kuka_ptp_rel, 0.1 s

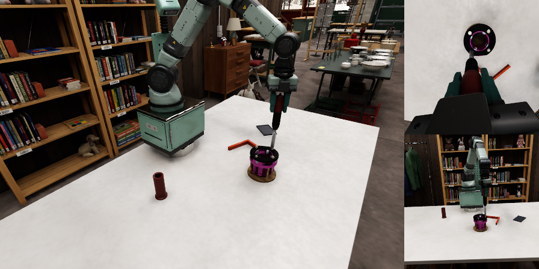R joints -30 28 -17 100 9 52 67, 460 113 294, 1 -1 -100, -85 -53 -1, 35. Camera 724 -660 628, -55 67 -50, 78 63 -3

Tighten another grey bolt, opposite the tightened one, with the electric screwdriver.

PTP_REL {A1 0.03, A2 0.07, A3 0.01, A4 0.06, A5 0.03, A6 -0.12, A7 -0.05}
GRIP(0.0)
